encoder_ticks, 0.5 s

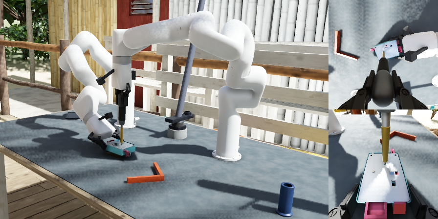R joints 132 -48 -111 144 70 16 -152, 393 -45 41, -3 86 -51, 100 3 0, 89. L joints 138 -34 -79 114 -35 76 55, 395 15 247, 0 1 -100, -26 -97 -1, 35. Camera 1287 1016 518, -74 -64 -22, -66 75 4
3546,1497,784,3684,2846,2228,319,89,3618,1663,1144,3348,1652,2916,2678,35

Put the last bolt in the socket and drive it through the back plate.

3542,1494,784,3684,2846,2231,316,74,3618,1663,1145,3346,1652,2918,2677,0
